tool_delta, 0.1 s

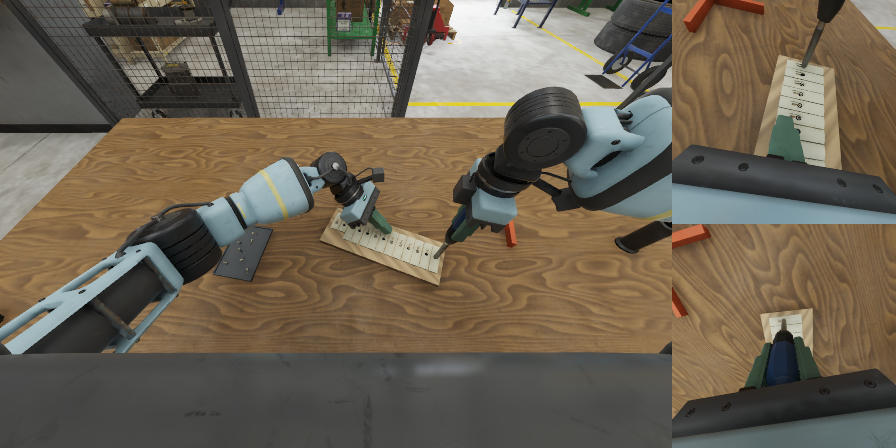R 239 359 243, 0 100 0, -29 0 -96, 28. L 127 471 317, 71 64 -31, -40 0 -92, 0. Base. Head 0 55. Camera 1263, 0 82 57, 100 0 0

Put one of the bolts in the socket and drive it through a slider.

R500500504500500500472 L499500501500500500504 B500500500
